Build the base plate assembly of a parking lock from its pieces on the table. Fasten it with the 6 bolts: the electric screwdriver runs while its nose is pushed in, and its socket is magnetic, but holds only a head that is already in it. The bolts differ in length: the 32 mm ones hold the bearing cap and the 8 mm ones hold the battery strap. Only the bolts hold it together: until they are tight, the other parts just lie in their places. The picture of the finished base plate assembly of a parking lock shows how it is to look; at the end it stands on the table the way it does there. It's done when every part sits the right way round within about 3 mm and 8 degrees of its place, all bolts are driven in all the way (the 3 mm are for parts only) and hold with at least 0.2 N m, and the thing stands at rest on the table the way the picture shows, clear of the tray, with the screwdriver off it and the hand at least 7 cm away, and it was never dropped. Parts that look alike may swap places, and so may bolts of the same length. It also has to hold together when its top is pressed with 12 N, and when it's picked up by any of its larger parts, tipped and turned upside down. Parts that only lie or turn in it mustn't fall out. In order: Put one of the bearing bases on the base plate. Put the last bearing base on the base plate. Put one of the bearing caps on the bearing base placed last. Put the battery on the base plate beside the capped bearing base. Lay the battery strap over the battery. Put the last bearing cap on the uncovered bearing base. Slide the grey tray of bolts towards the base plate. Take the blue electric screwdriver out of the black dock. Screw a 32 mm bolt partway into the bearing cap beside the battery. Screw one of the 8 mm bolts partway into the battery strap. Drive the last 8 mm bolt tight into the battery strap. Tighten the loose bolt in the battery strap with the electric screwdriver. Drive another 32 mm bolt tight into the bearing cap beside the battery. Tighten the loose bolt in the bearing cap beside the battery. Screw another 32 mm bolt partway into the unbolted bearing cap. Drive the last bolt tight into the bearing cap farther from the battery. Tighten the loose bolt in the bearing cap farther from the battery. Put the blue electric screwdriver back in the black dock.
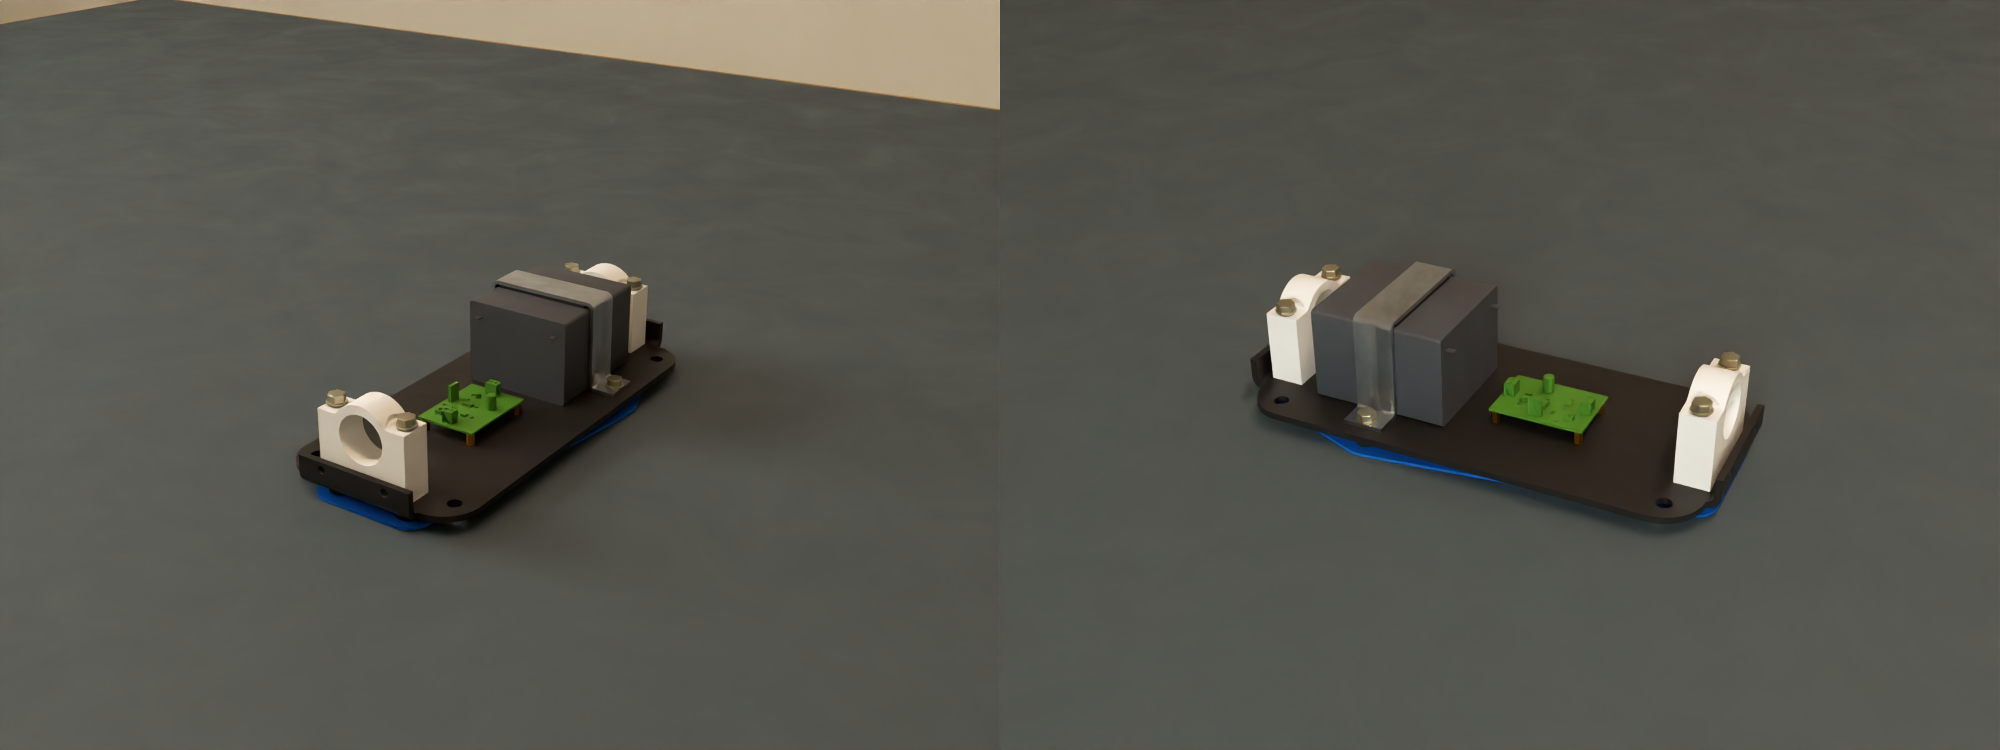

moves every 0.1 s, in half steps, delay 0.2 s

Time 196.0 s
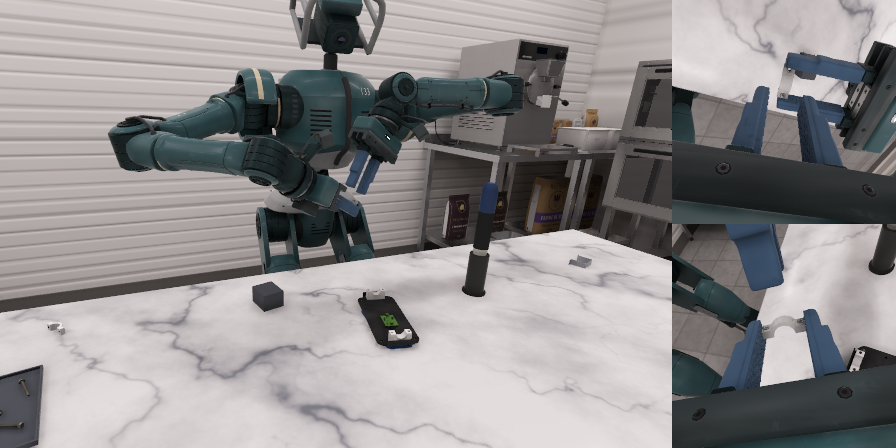C518 R506546432562550560569500428034e406519434 L509537435464587466437450440026e597489486

L487528487
L487528487
L491524491
L493514493
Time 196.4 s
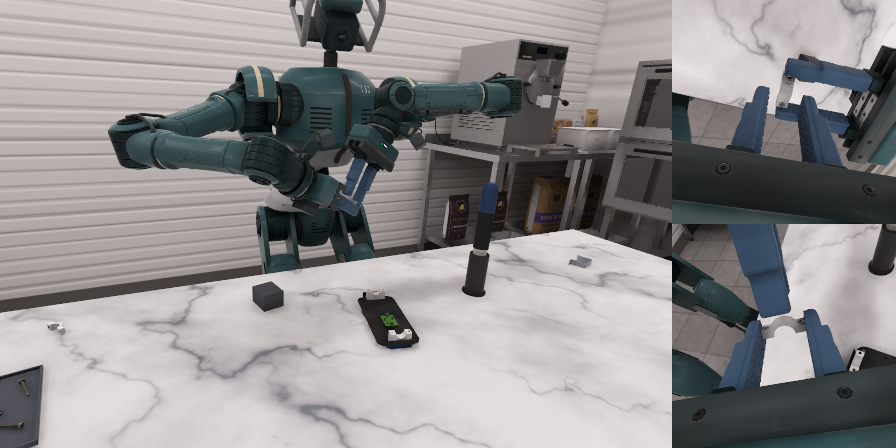C518 R506546432562550560569500428034e406518434 L507542432463587466438450440026e594491484

L496508496
hold
hold
L500500500500500500474
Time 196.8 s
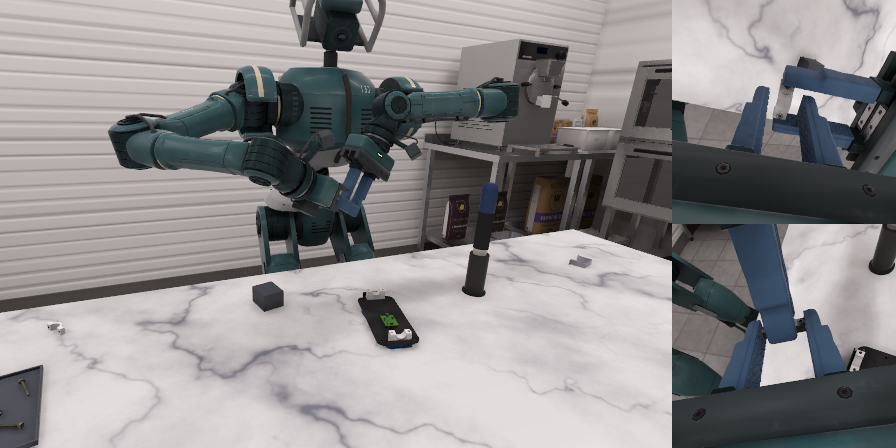C518 R506546432562550560569500428034e406518434 L506545431463587466438450440026e593492483

hold
hold
hold
hold
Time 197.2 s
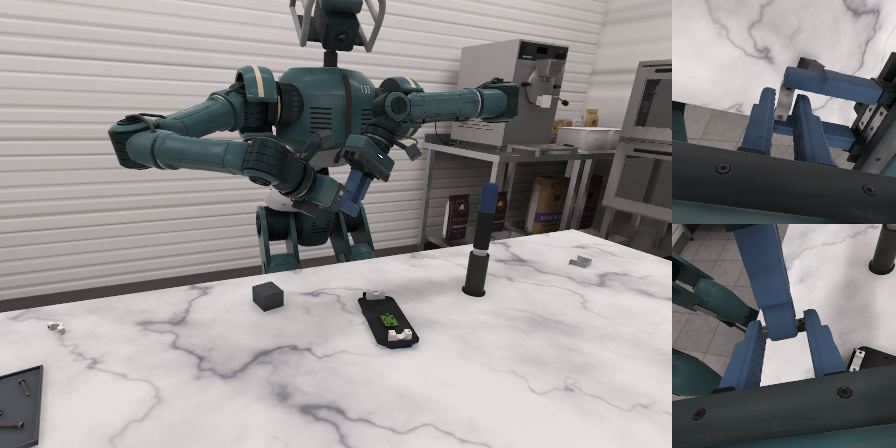C518 R506546432562550560569500428034e406518434 L506545431463587466438450440012e593492483

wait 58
R500500500498500500515
R500500500500500500514
R500500500500500500500
hold
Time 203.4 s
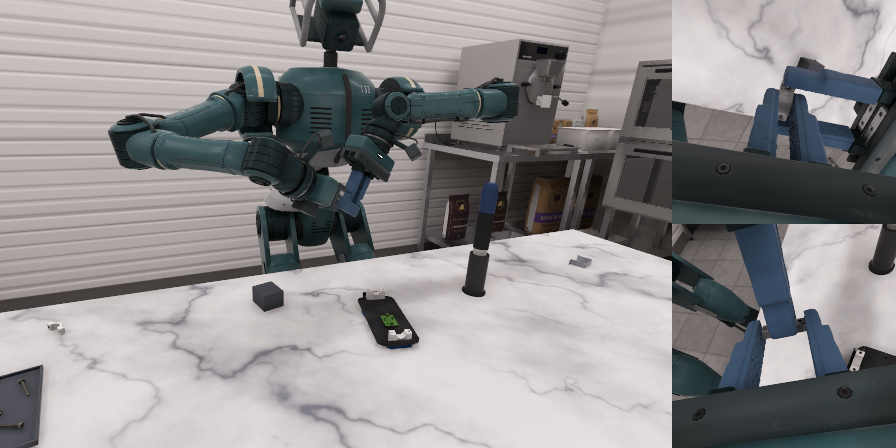C518 R506546432562550560569499428044e406518434 L506545431463586466438450440011e593493483

hold
R498496498
R493494493
R484488484
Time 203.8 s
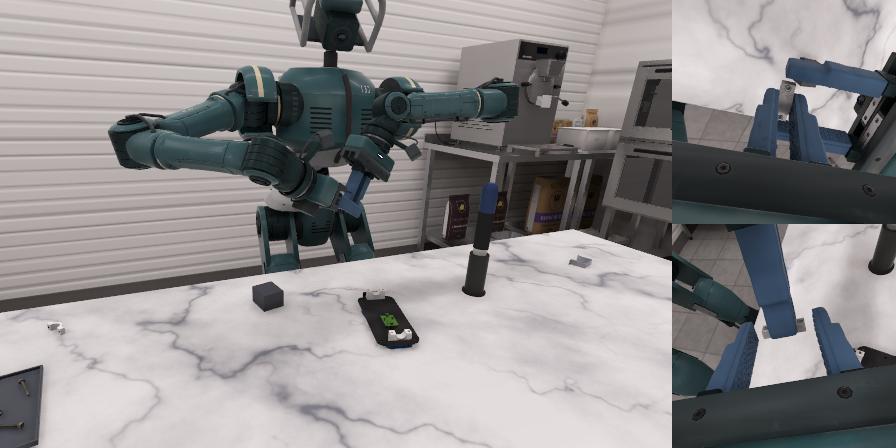C518 R506545431562550560570500428048e406518434 L506545431463587466438450440011e593492483

R476480475500500500514
R467484470495500506500 L502498502
R459498470489502513500 L506496503502496500500
R455518469479502524500 L512502497510486499500
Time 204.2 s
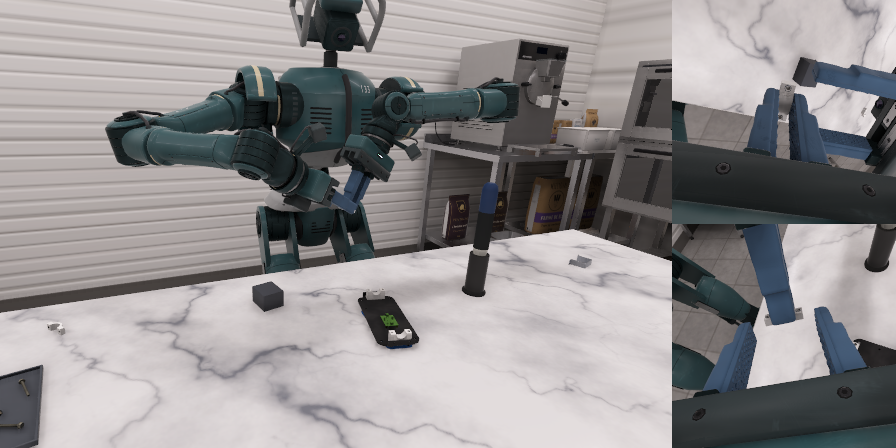C518 R501542427562552559569500428061e404515435 L506545431463587466438450440011e593492483

R449540471472502535500 L519514490518476498500
R445556472465504543500 L526534483528462497500
R441562470459506546500 L531554473535450494500
R437564469459506548500 L532566467537442490500
